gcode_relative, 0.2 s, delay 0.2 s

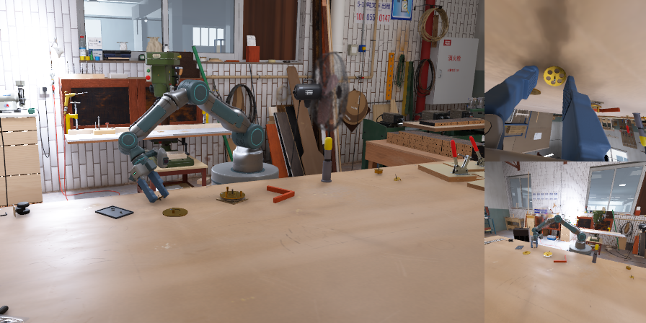R 386 -520 22, 50 44 -75, -54 83 12, 46. Base. Camera 2068 -943 534, -89 40 -22, 41 91 1

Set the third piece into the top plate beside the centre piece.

G91 G1 X0.0 Y0.0 Z0.0 A0.0 B0.0 C0.0 S27.4
